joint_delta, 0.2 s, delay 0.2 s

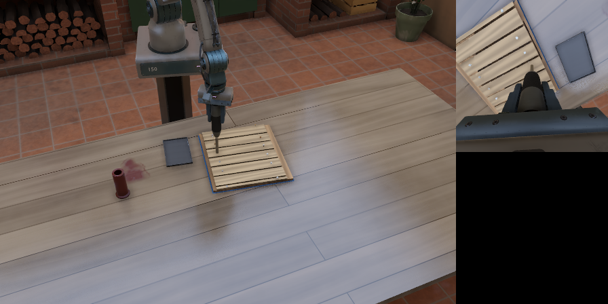R joints -21 36 -3 113 3 31 34, 501 153 175, 0 0 -100, -30 -95 0, 34. Torso joints 604. Base. Camera 1711 56 1097, -74 8 -66, 12 99 0

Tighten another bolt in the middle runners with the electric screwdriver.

R500508500500501495500490 B500500500
